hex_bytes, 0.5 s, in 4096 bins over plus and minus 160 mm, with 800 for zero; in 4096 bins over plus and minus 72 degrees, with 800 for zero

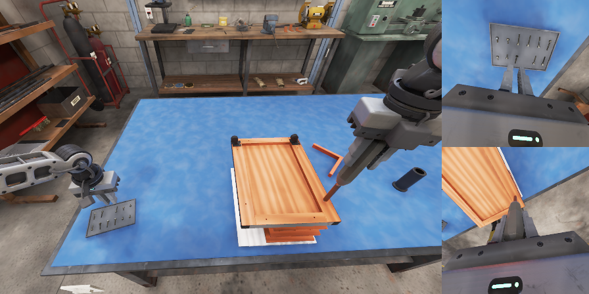R 275 261 224, 0 100 1, 98 0 -22, 29. L -369 539 289, 0 100 0, -98 0 -19, 12. Base. Head 0 45. Camera 1359, 0 71 71, 100 0 0

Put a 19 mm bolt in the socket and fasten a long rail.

7FD800811800800800FFF800800800800800800E4E800800800800800
